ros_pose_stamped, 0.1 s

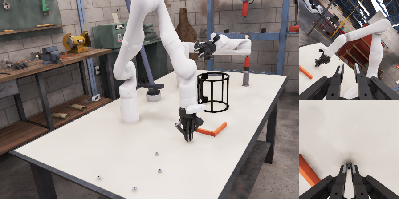R 453 -410 30, 0 0 -100, -51 -86 0, 10. L 376 -102 347, 0 -100 0, -71 0 70, 26. Camera 917 -1345 588, -54 77 -34, 83 55 -8
right_pose: {position: {x: 0.4527, y: -0.4098, z: 0.0301}, orientation: {x: -0.964, y: 0.266, z: 0.000, w: 0.002}}
right_gripper: {position: 0.0102}
left_pose: {position: {x: 0.3756, y: -0.1023, z: 0.3467}, orientation: {x: 0.653, y: -0.274, z: 0.274, w: 0.651}}
left_gripper: {position: 0.0262}

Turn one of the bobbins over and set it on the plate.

right_pose: {position: {x: 0.4522, y: -0.4099, z: 0.0341}, orientation: {x: -0.964, y: 0.266, z: 0.000, w: 0.001}}
right_gripper: {position: 0.0000}
left_pose: {position: {x: 0.3754, y: -0.1021, z: 0.3453}, orientation: {x: 0.653, y: -0.272, z: 0.271, w: 0.653}}
